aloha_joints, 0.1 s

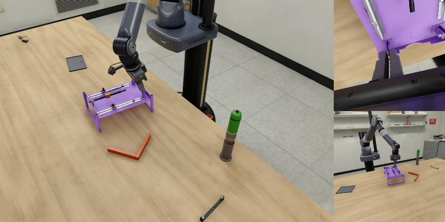R joints -33 60 72 11 60 34, 451 296 130, -26 3 -97, -14 -99 1, 6. Torso joints 590. Base. Camera 936 1095 842, -46 -58 -67, -79 61 1
[-0.573, 1.048, 1.250, 0.190, 1.049, 0.599, 0.05, 0.590, 0.000, 0.000, 0.000]

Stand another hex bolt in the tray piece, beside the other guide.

[-0.575, 1.052, 1.242, 0.196, 1.054, 0.592, 0.00, 0.590, 0.000, 0.000, 0.000]
